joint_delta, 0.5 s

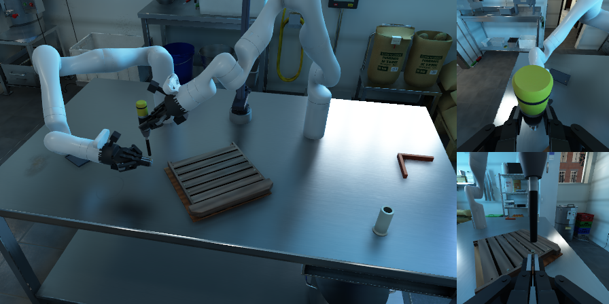R joints -54 81 -51 89 -25 64 130, 520 -243 126, 0 99 -12, 100 0 0, 2. L joints 32 37 -3 83 -66 42 -83, 519 -208 289, 7 -81 -58, -100 -8 -1, 31. Camera 1415 219 914, -78 -15 -61, -19 98 0

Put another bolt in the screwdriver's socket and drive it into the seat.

R500500500500500500500498 L493508488518481485533469
